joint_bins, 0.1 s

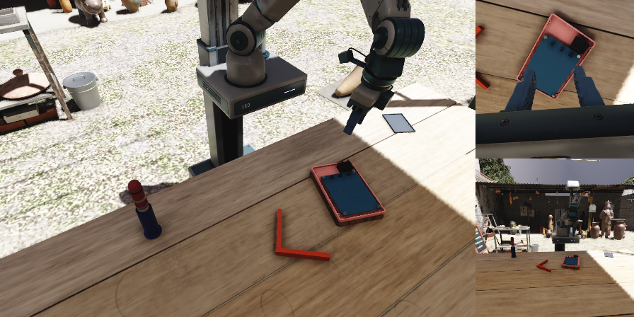R joints -36 40 -52 91 28 72 140, 573 8 239, -13 -4 -99, -31 95 0, 46. Torso joints 506. Base. Camera 940 -530 688, -63 35 -69, 50 87 -2

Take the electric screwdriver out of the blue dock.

134 125 126 132 127 125 122 106 128 128 128 128
